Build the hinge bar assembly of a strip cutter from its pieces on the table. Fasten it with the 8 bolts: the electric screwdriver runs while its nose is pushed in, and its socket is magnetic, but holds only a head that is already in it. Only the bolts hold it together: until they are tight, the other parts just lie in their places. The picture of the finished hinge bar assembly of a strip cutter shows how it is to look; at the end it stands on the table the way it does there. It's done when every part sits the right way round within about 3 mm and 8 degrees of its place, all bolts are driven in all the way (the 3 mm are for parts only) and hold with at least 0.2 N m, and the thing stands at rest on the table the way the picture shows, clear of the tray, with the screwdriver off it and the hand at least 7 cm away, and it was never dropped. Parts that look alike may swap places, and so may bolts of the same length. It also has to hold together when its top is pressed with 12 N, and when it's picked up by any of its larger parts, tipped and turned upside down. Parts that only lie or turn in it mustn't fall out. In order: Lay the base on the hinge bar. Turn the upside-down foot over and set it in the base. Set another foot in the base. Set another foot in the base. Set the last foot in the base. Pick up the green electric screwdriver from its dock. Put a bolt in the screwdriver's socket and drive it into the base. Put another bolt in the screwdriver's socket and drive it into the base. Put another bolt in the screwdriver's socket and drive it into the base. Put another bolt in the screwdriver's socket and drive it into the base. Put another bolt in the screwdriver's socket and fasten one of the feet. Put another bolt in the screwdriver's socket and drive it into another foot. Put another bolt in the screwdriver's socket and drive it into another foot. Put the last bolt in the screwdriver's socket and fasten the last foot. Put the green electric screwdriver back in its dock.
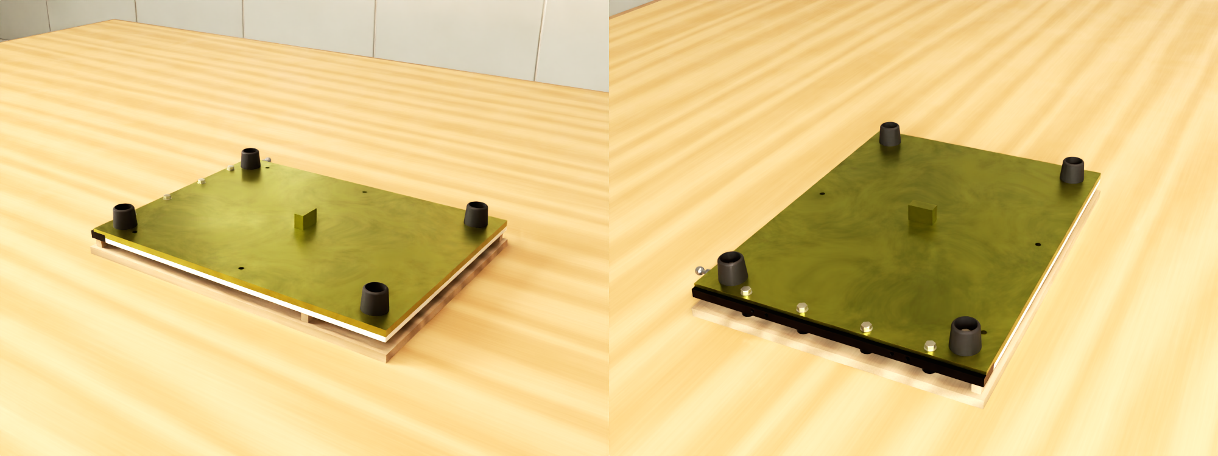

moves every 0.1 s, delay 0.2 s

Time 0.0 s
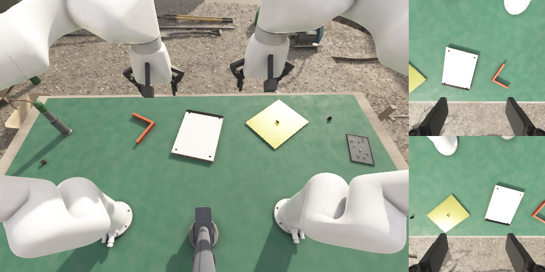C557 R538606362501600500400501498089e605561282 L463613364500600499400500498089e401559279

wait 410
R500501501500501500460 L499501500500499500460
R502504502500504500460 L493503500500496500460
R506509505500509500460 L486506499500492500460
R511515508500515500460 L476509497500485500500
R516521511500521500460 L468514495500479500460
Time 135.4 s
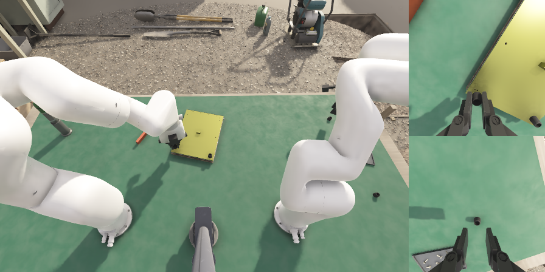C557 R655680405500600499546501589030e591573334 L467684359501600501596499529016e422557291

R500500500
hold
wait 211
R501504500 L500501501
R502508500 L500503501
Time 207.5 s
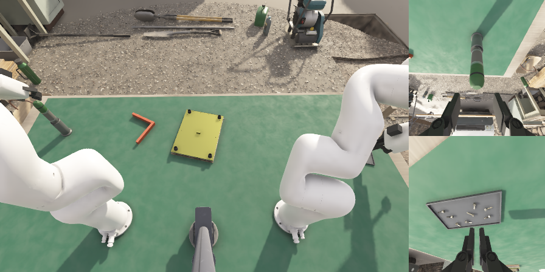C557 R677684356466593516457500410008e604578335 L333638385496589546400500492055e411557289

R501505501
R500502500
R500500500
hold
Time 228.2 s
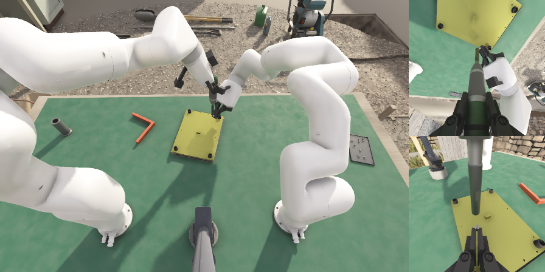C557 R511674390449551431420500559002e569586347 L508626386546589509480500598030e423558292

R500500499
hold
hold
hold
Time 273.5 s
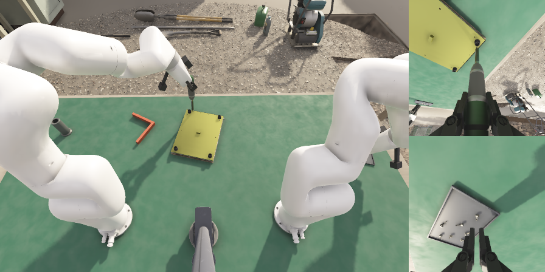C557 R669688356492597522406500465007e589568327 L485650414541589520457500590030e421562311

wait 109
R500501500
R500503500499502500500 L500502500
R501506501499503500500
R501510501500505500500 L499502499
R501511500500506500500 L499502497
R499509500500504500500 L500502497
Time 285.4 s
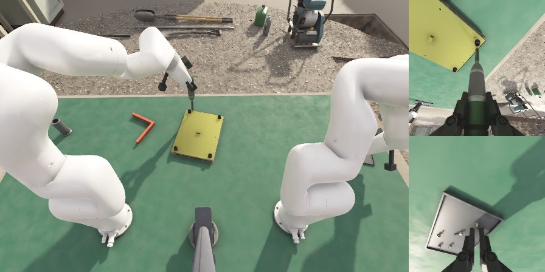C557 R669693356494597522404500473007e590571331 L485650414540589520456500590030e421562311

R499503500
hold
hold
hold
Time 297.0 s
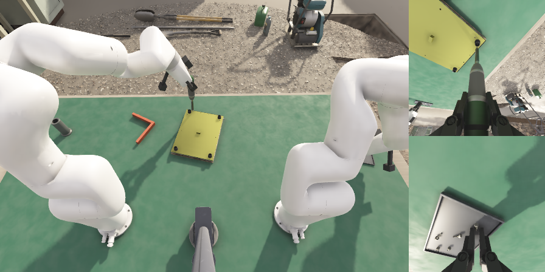C557 R669694356494597522404500473007e590571331 L485650414541589520457500590030e421561311

hold
R501501498500500500495 L501497501
L501499500
L501500500
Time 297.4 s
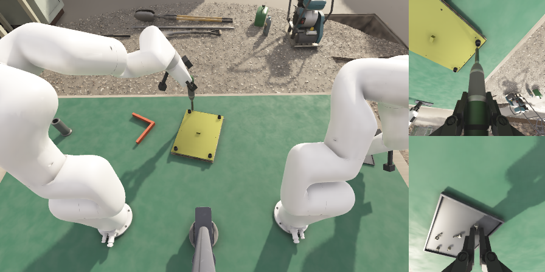C557 R669694356494597522404500473007e590571331 L485650414541589519457500590030e421561311

R500498499 L499501500
R499501500 L499502500
hold
hold
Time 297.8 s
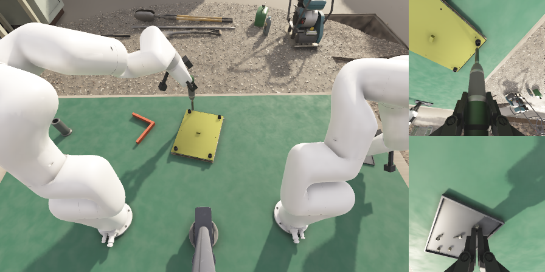C557 R669693355494597522404500473002e590571331 L485650414541589519457500590030e421561311

R500502499 L500499500
R500500500
hold
hold
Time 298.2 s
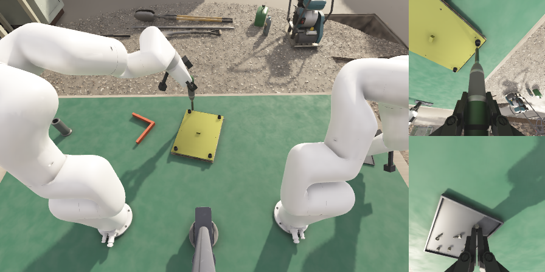C557 R669694355494597522404500473002e590571331 L485650414541589520457500590030e421561311

hold
hold
hold
hold
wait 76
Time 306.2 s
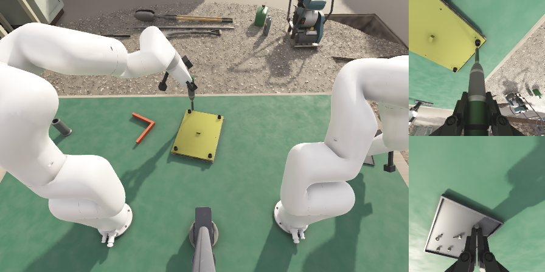C557 R669694355494597522404500473002e590571331 L485650414541589520457500590030e421562311

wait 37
R500499500
R501497500 L500500500
R501492500 L500501500
R501488501
R501485500 L500501500
R500483500
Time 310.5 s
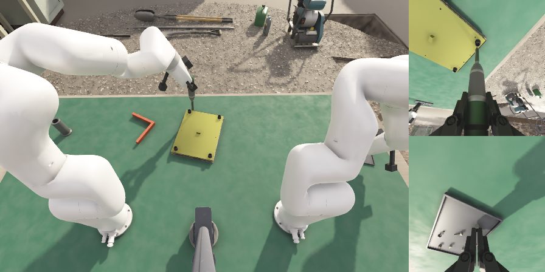C557 R670691355494597522404500473002e589569329 L485650414541589520457500590030e421562311

R500485500
R499489501
R499494500 L499499500
hold
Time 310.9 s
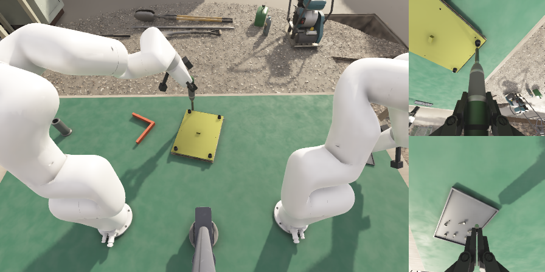C557 R669685355494597522404500473002e588566325 L486651414541589519457500590030e421562311

hold
hold
hold
hold
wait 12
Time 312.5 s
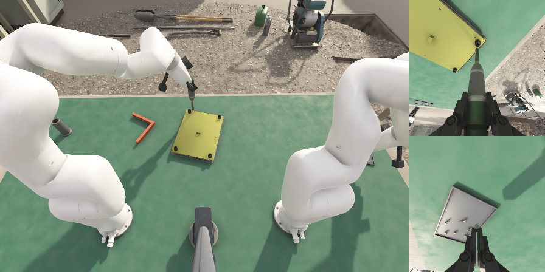C557 R669684355494597522404500473002e587566324 L485651414541589520457500590030e421562311

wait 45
L500500500
L500502500
L500503500
L501503499
L501503499
L500503499
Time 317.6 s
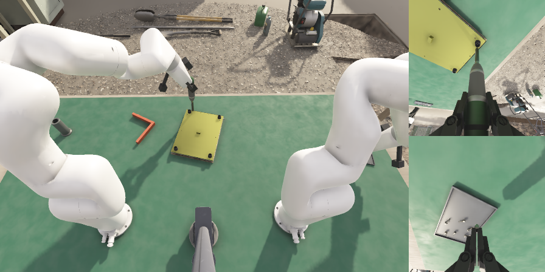C557 R669684355494597522404500473002e587566324 L485652414541589519457500590030e421562312

L499504499
L499505499
L500506499
L500506499
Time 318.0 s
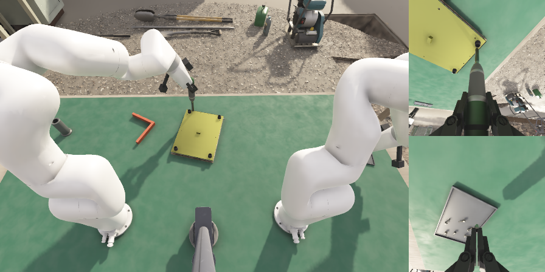C557 R669684355494597522404500473002e587566324 L486652414541589520457500590030e421562312

hold
L499505498
L499506498
hold
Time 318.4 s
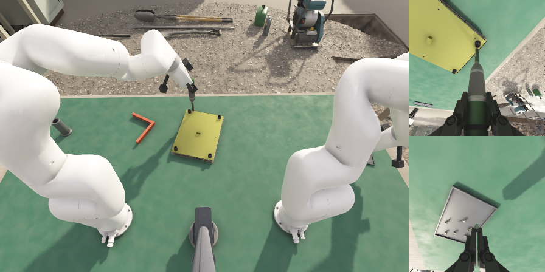C557 R669684355494597522404500473002e587566324 L486653414541589520457500590030e421562312

hold
L499506499
hold
L499506498
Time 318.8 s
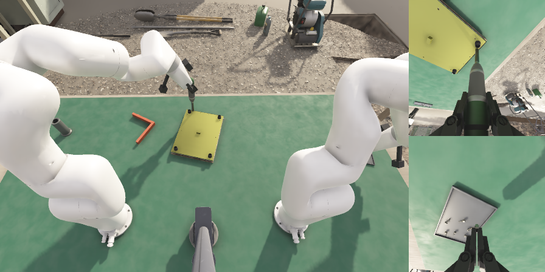C557 R669684355494597522404500473002e587566324 L486653414541589520457500590030e421562312

hold
hold
hold
hold
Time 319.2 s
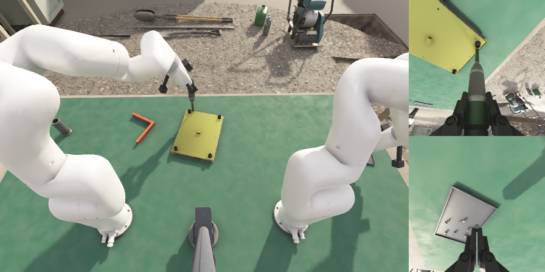C557 R669684355494597522404500473002e587566324 L485653414541589520457500590030e421562312

hold
L499506498
hold
hold
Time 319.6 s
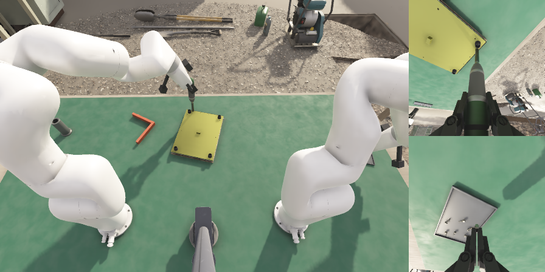C557 R669684355494597522404500473002e587566324 L485653414541589520457500590030e421562312

hold
L499506499
hold
L500506499
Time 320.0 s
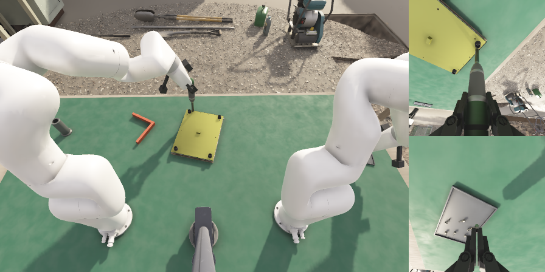C557 R669684355494597522404500473002e587566324 L485653413541589520457500590030e421562312

hold
L500506499
hold
hold
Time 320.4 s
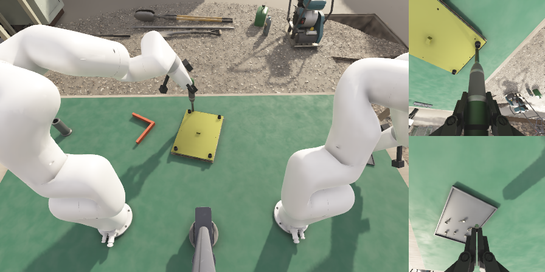C557 R669684355494597522404500473002e587566324 L486653414541589520457500590030e421562312

L499506498
hold
L499506498
hold
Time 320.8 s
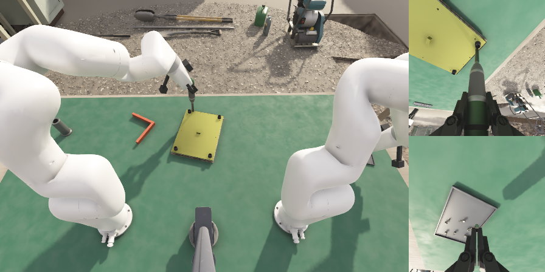C557 R669684355494597522404500473002e587566324 L485654414541589520457500590030e421562312

hold
L499507499
hold
hold
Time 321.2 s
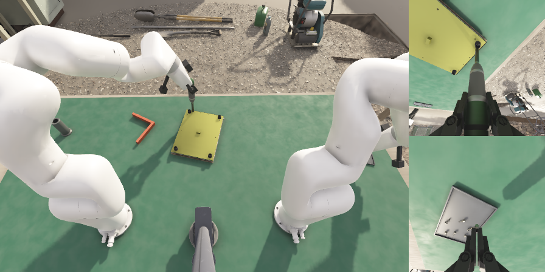C557 R669684355494597522404500473002e587566324 L485654414541589520457500590030e421562312

L499506498
hold
hold
hold
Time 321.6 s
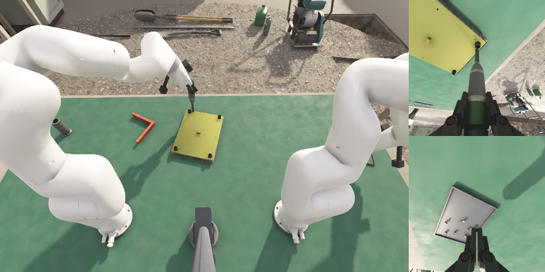C557 R669684355494597522404500473002e587566324 L485654414541589520457500590030e421562312

hold
hold
hold
hold
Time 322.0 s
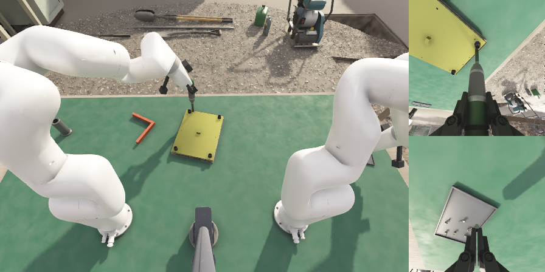C557 R669684355494597522404500473002e587566324 L485654414541589521456499590030e421562312

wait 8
L499505498499499500500
L500503499499498500500
L500502499499497501500
L500501500499496500500
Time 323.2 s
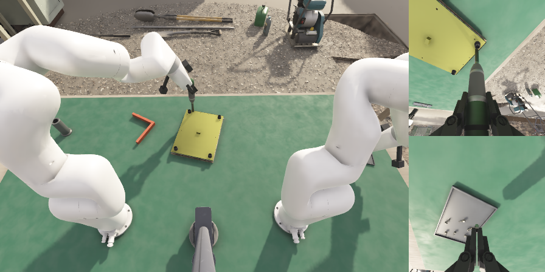C557 R669684355494597522404500473002e587566324 L485654414541589521456499590030e421562312

L499500500499497500500
L500498500499498500500
L501495500
L500492500
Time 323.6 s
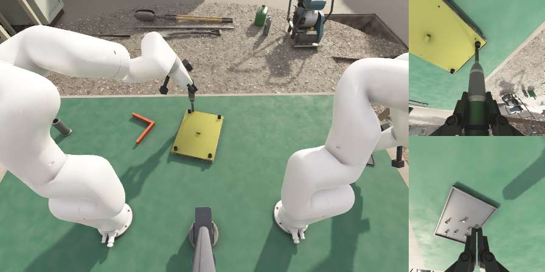C557 R669684355494597522404500473002e587566324 L485653414540589522452500588030e421562312

L501487500
L501485500
L500488499
L500490500
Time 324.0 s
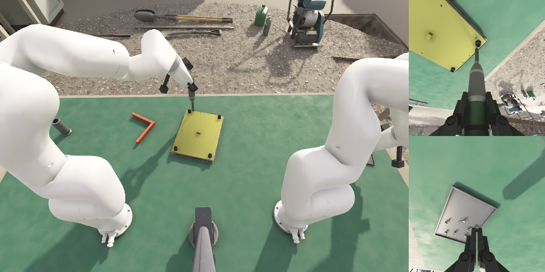C557 R669684355494597522404500473002e587566324 L486650414540589522451500587030e421561310

hold
hold
hold
L500499500
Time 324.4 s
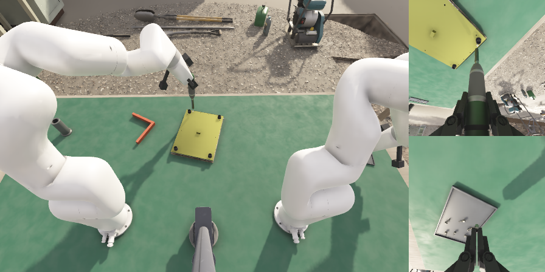C557 R669684355494597522404500473002e587566324 L486647414540589522451500587030e421561309

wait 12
R500499500
R500496500500497500500 L500494499500501500500
R499492499500493500500 L500488498500503500500
R494489501500486501500 L504479494500505500500
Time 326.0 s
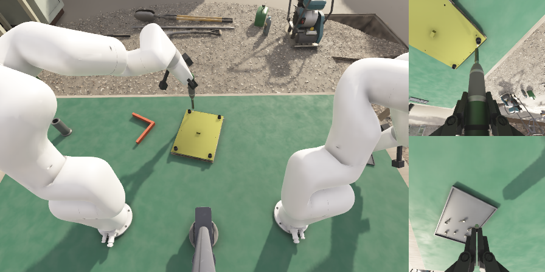C557 R669684355494597522404500472002e587566324 L486647414540589522451500587030e421561309

R488488503500480501500 L509476486500507500500
R480489505501474501500 L518473478501508500500
R474492505502470502500 L524475472500509501500
R469497506502470503500 L528480467499510501500
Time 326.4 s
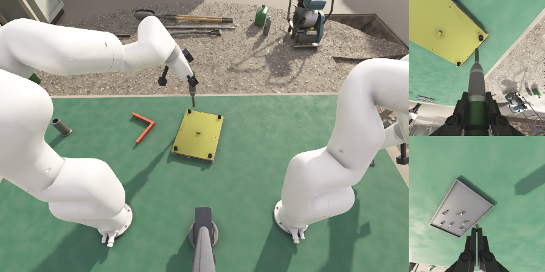C557 R666679356489597520413500450002e587563317 L489638409542589519458500591030e422559303

R466499508503469503500 L530483463500510500500
R463500508504469503500 L528485464500510499500
R464499507506469503500 L523487470500508500500
R464499509507469503500 L515490480500506500500
